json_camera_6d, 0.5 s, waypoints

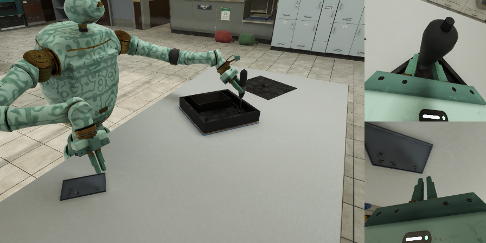R -281 161 865, 27 93 24, 69 -36 63, 9. L 300 -163 1270, 67 74 3, -46 44 -77, 35. Base. Camera 1407, 0 -87 -50
{"right": {"position": [-0.281, 0.161, 0.865], "rotation": [-0.673, 0.003, 0.740, 0.690, -0.356, 0.630], "gripper": 0.009}, "left": {"position": [0.300, -0.163, 1.270], "rotation": [0.583, -0.506, -0.635, -0.458, 0.441, -0.772], "gripper": 0.035}, "base": [0.000, 0.000, 0.000]}

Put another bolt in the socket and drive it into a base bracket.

{"right": {"position": [-0.293, 0.194, 0.851], "rotation": [-0.398, -0.124, 0.909, 0.905, -0.214, 0.367], "gripper": 0.010}, "left": {"position": [0.299, -0.164, 1.270], "rotation": [0.582, -0.507, -0.635, -0.458, 0.441, -0.772], "gripper": 0.026}, "base": [0.000, 0.000, -0.001]}
